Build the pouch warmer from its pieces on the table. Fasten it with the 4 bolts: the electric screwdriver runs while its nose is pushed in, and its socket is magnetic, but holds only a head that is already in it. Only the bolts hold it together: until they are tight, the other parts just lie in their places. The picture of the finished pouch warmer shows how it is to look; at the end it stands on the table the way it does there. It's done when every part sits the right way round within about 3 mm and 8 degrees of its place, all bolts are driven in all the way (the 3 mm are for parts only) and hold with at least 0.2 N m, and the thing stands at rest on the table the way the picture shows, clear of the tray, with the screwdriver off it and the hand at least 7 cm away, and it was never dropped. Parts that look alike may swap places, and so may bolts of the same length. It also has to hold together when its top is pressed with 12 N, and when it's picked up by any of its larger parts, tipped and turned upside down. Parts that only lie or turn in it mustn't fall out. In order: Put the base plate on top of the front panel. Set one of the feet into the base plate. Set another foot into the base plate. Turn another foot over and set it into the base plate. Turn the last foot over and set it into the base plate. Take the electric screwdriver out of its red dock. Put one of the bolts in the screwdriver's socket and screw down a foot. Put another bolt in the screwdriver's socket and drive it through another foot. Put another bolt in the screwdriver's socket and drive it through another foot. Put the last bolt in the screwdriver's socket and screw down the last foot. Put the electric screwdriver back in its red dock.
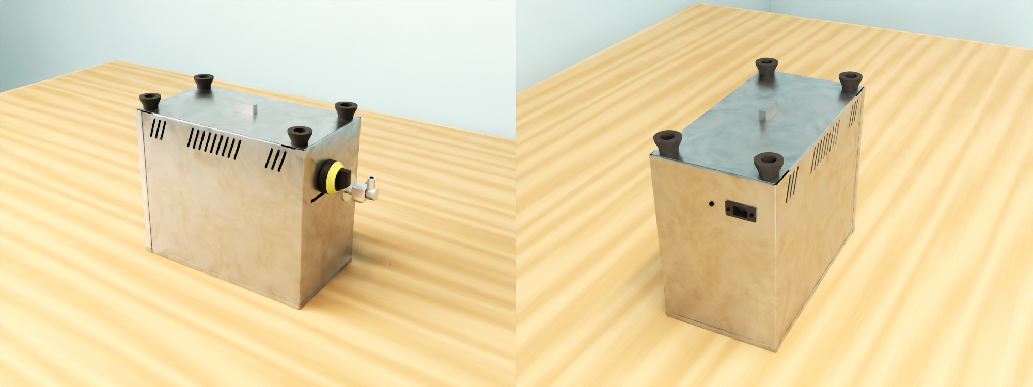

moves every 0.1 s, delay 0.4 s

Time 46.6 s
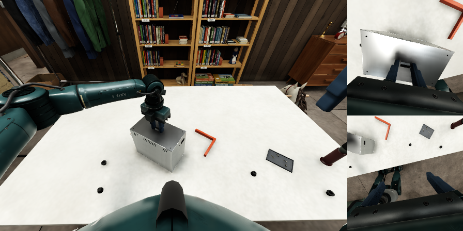C543 R575538295500600500600500499110e623503241 L481614351499600499584500446040e419550312

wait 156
R501502500500502500460 L499497500
R505509500500509500460 L498487499
R509517501500516500460 L494478498
R513525501500524500460 L480478496
R516529501500530500460 L466485493500499501500
R517532501500533500462 L454493490
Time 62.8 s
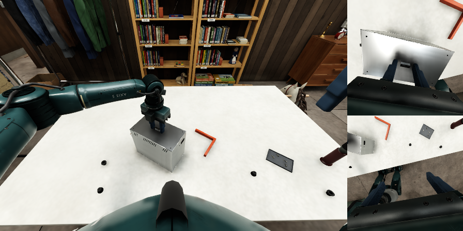C543 R576538295500600500600500496100e624504240 L481614351499600499584500446040e418549312

R518532501500533500500 L450499489
R518533501500533500500 L448506489
R517531500500531499500 L453511489500499500500
R514524500500525499500 L463514491
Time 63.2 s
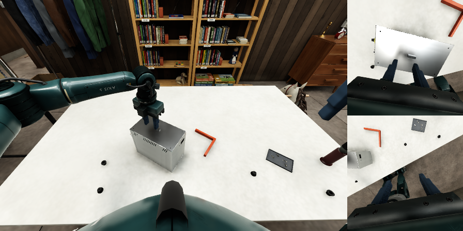C543 R581549295499600499592500461064e628515239 L471606349499600500585501447040e407546308

R510518501500518499500 L474514494
R509516501500516500500e500534505 L478513496
R510517500500517500500e499526498 L477514496e487502488
R513523500500522500500e499524491 L470521494
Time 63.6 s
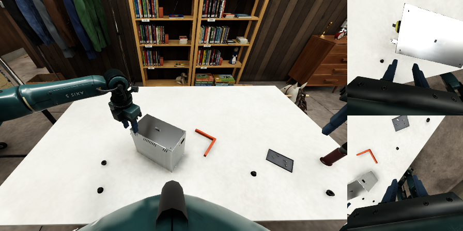C543 R588562295499600500565500424040e632535240 L451608344499600500585501448040e391547298

R516527500500528499500 L464527493500499500500e483504479
R518532500500532499500e496524483 L461536491
R517534501500533500500e496519480 L461541490
R518534501500533500500e498511480 L463541491
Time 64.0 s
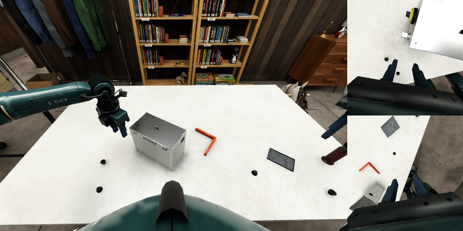C543 R593565295499600500544500410040e633544240 L441610343499600500585501448040e385543292

R518532501500533500500 L465538492501499500500
R517533501500533500500e496512484 L468540492
R517532502500533500500 L473538495
R518533501500533499500 L482534497
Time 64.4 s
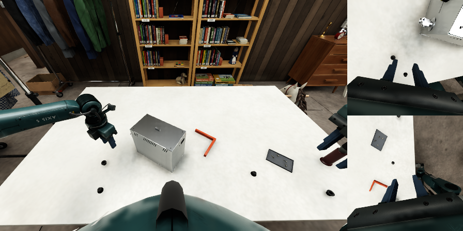C543 R600583296499600500499500400040e631557232 L425630339499600499586501449040e379553284

R518534501500533500500 L491526498
R518533501500532500500 L497513499
R518533500500532500500
R518532500500533499500 L501500500
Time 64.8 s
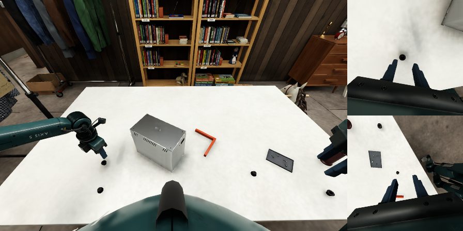C543 R607596296499600500453499412040e629562227 L413646336499600500586501449040e378558280

R518532501500533499500
R518532501500533500500
R518532501501533500500
R518532501501533500500 L500500500
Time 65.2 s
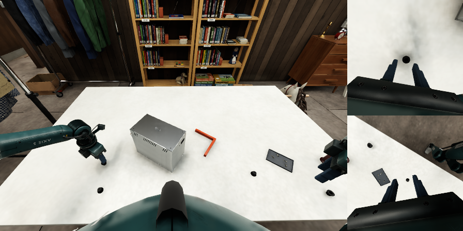C543 R615610296499600500418499443040e627566223 L411651336499600500586501449040e378559280

R518532501500532500500
R518532501500532500500
R518531501500533499500
R519529501500533499500
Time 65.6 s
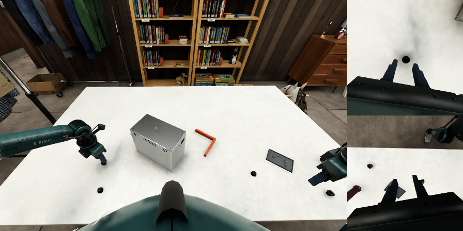C543 R622624296499600500401499488040e625571221 L411651336499600500586501449040e378559280

R521526501500533499500
R525520501501533500500
R530513501501533500500
R534506501500533499500
